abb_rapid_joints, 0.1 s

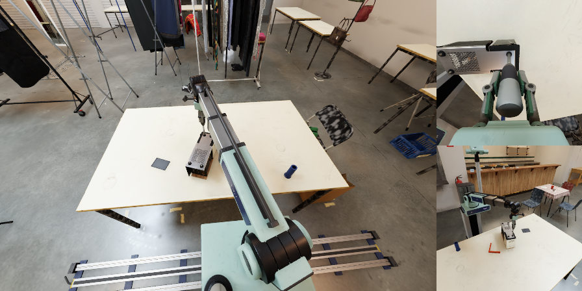R joints -16 100 134 133 0 -100 126, 736 200 1079, 1 -1 -100, 94 -33 1, 34. Torso joints 694. Base. Camera 30 163 1678, 62 -5 -78, -9 -100 0
MoveAbsJ [-16.4,99.6,133.8,132.9,-0.4,-99.9,125.9], vmax, fine, tool0;
g_MoveTo 33.7;
Set_torso [694.2];
Set_base [0.0,0.0,0.0];

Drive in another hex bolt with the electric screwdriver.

MoveAbsJ [-16.4,99.4,133.8,132.9,-0.4,-99.7,125.9], vmax, fine, tool0;
g_MoveTo 0.2;
